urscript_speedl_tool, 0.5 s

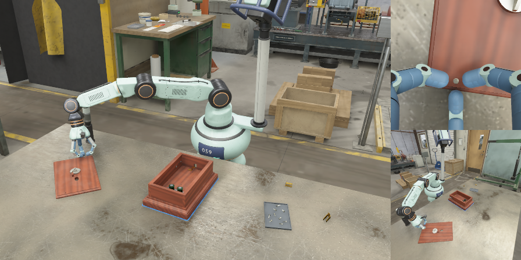R -523 888 1454, 17 94 -29, -98 17 -3, 19, tips 0 -18 132, 15 8 132, -15 9 133. Base. Camera 907, 1 45 89, 100 -2 0

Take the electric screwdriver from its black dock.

speedl(in_tool([0.013, -0.008, -0.044, 0.00, 0.00, 0.00]), a=5)
rq_move(219)
set_thumb([0.000, 0.000, 0.000])
set_index([0.000, 0.000, 0.000])
set_middle([0.000, 0.000, 0.000])
set_base([0.000, 0.000, 0.000])
